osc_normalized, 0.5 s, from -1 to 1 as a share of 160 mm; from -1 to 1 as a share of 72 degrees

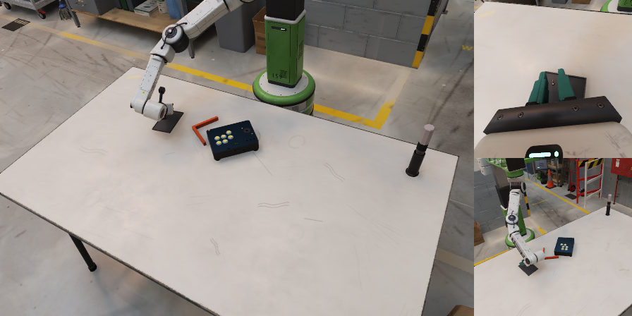R 725 -254 801, -70 -38 -60, -48 88 1, 22. Base. Camera 1733 796 1897, -57 -39 -73, -48 87 -9

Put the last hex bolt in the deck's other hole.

[0.000, -0.006, -0.016, -0.007, 0.000, 0.000, 0.52, 0.000, 0.000, 0.000]
